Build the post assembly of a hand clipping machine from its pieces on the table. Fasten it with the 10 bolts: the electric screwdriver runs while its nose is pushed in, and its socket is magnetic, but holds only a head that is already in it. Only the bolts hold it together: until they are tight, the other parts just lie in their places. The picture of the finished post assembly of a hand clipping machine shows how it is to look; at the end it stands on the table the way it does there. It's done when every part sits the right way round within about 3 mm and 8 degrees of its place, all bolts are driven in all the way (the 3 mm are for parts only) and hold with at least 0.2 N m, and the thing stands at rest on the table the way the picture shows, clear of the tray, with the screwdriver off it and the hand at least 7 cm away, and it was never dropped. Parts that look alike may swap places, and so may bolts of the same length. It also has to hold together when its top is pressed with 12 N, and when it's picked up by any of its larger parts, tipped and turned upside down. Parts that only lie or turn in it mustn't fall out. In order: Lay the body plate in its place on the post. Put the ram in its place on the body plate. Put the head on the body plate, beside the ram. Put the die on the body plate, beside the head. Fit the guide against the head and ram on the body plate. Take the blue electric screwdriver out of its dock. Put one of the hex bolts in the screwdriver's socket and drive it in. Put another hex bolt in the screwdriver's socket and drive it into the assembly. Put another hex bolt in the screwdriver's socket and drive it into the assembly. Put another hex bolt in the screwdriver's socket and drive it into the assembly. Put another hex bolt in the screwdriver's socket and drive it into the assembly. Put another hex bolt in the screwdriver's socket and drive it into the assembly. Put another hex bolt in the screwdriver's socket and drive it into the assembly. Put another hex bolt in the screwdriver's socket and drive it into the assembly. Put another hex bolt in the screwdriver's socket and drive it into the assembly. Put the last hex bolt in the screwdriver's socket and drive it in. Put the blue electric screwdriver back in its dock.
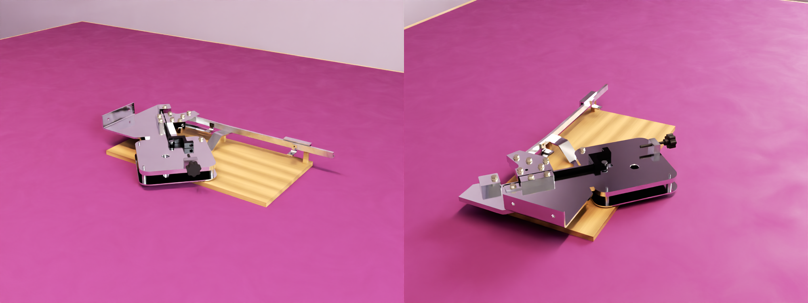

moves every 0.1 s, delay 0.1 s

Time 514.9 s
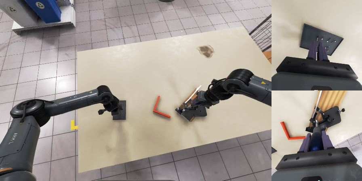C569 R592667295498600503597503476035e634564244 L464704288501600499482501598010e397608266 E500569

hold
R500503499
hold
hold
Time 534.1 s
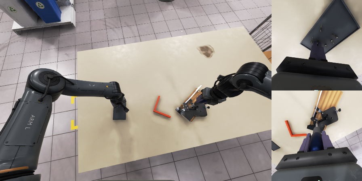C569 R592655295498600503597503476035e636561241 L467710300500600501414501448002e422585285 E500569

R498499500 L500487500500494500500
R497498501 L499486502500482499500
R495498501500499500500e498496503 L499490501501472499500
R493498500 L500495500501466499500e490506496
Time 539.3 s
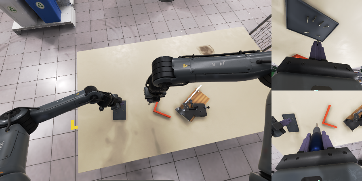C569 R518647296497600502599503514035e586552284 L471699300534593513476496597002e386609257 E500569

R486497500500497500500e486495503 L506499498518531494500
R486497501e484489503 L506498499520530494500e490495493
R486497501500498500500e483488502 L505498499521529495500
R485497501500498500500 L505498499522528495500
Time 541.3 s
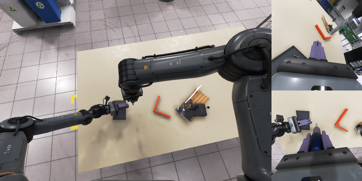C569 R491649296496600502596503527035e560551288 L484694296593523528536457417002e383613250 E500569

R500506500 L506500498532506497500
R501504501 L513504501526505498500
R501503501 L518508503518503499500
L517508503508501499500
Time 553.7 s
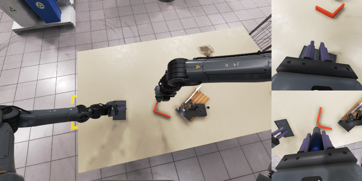C569 R535654300497600503600503504035e596546279 L478697292572563528520518404019e379597259 E500569

R549501503500508499500e546521474 L483507499497504531500
R549501503500507499500 L484506498496504531496
R549500502500507500500 L484506499496505530500
R549500502500508500500 L483506499495505530500
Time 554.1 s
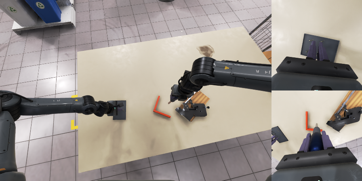C569 R557655301497600503600503492035e615552268 L471701291539590521504521402011e388589270 E500569

R549500503500508500500 L483504498494505530500
R546502504500507500500e524510472 L484503498493505529500
R540507502500506500500e520516476 L486503498493504526500
R531512500500505499500 L488502498494503522503
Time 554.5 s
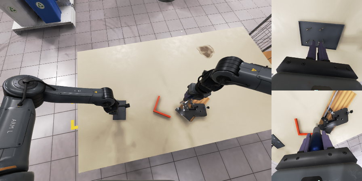C569 R578656302497600503598503480035e627555255 L463703290498599512488512401011e408587281 E500569

R517515501500503499500 L492501498495502515500
R504514501 L496502498496500509500
L498501499498500505500
R500501500 L500501499499500501495
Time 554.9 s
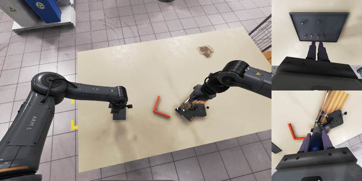C569 R587663302498600503597503476035e630561251 L459704290475597506483501401014e424589285 E500569

L501500499500500500500
R500499500 L500500500
L500500500500500500505
hold
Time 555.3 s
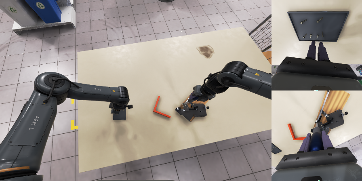C569 R587663302498600503597503476035e630561251 L459704290473596506482501402009e425589285 E500569

hold
hold
hold
hold
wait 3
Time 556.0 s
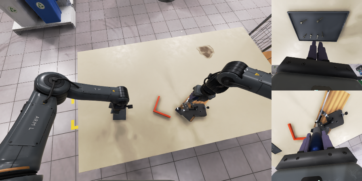C569 R587663302498600503597503476035e630561251 L459704290474596505483501402009e425589285 E500569

hold
hold
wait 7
R500498500
hold
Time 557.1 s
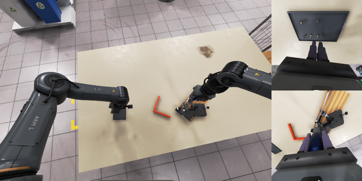C569 R587663302498600503597503476035e630561251 L459704290474596505483501402009e425589285 E500569

hold
hold
R500501500
R500502501
R500502501
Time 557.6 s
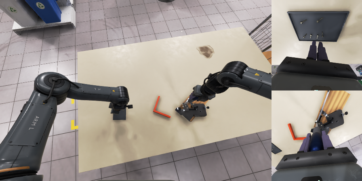C569 R587664302498600503597503476035e630561251 L459704290474596505483501402009e425589285 E500569

R500502500
R500502499
R500502500
hold
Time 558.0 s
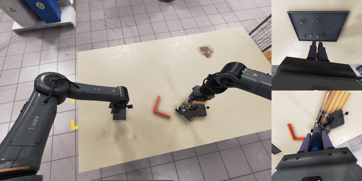C569 R587665302498600503597503476035e630561252 L459704290474596505483501402009e425589285 E500569

hold
hold
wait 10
R500501500
R500502500
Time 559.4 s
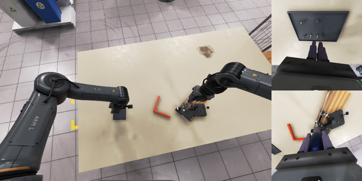C569 R587665302498600503597503476035e630561252 L459704290474596505483501402009e425589285 E500569

R500502500
hold
hold
hold
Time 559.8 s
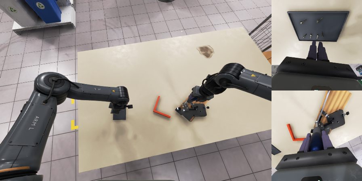C569 R587666302498600503597503476035e629562252 L459704290474596505483501402009e425589285 E500569

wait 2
R501500500e503511495
R501502500
L500500500
R500499501 L501503502500499500500
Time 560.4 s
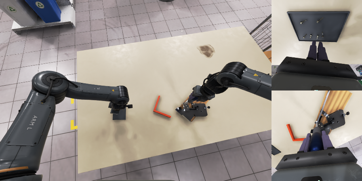C569 R587664302498600503597503476035e630562251 L459702289473596505482500402009e424588285 E500569

R500501501500500500500 L501511501
R500502500 L500515499500499500500
R500503500 L499515499500499500500
L499512500
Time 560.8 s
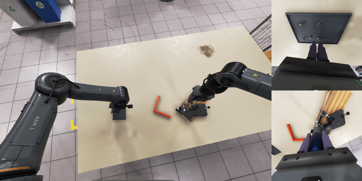C569 R587665302498600503597503476035e630563251 L459706290473596505484500401009e425591284 E500569

R500503500 L499507500
R500503500 L499503500
L499503500
R500503500 L499503500500500500497
